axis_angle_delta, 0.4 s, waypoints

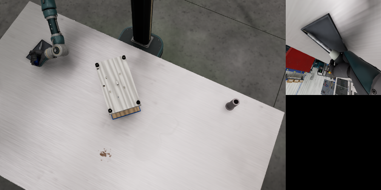R 602 -392 76, 37 -91 22, 31 -10 -95, 0, tips 35 65 102, 20 39 66, 5 37 66, -10 34 62, -22 33 58. Base. Camera 885 477 1310, -28 -13 -95, -44 90 1

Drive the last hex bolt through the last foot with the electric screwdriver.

position: -0.2 0.0 0.2; rotation: -0.62 -0.75 -0.21 2.3; thumb: 0.0 0.1 -0.1; index: 0.0 0.6 -0.8; middle: 0.0 0.8 -0.5; ring: -0.1 0.9 -0.6; little: 0.1 0.6 -0.9
base: 0.0 0.0 0.0
